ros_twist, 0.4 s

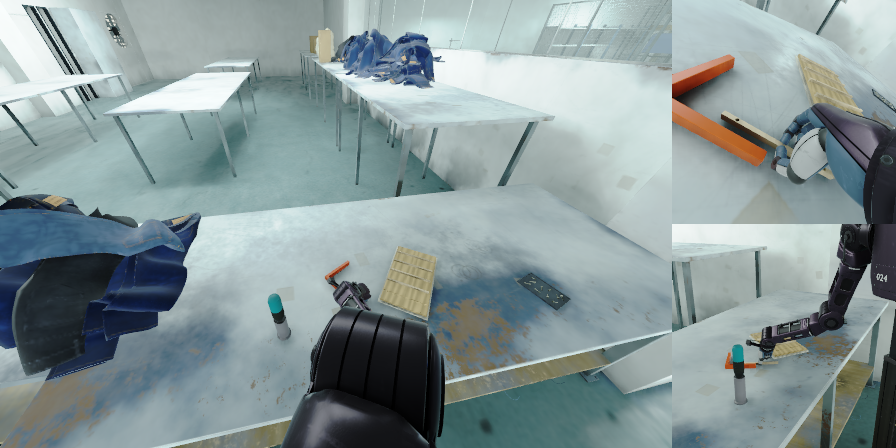R 179 -592 4, 17 -11 -98, -52 -85 0, 0, tips 16 31 90, 16 46 92, 6 37 55, -8 35 49, -18 34 45. Base. Head -70 39. Camera 78 -84 789, 26 -73 -63, -94 -33 0

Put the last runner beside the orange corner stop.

twist: {linear: {x: 0.001, y: 0.003, z: -0.007}, angular: {x: 0.00, y: 0.00, z: 0.00}}
gripper: {position: 0.000}
thumb: {thumb_x: 0.000, thumb_y: 0.000, thumb_z: 0.000}
index: {index_x: 0.000, index_y: 0.002, index_z: 0.001}
middle: {middle_x: 0.000, middle_y: 0.000, middle_z: 0.000}
ring: {ring_x: 0.000, ring_y: 0.000, ring_z: 0.000}
little: {little_x: 0.000, little_y: 0.000, little_z: 0.000}
cmd_vel: {linear: {x: 0.000, y: 0.000}, angular: {z: 0.000}}
head: {pan: 0.00, tilt: 0.00}
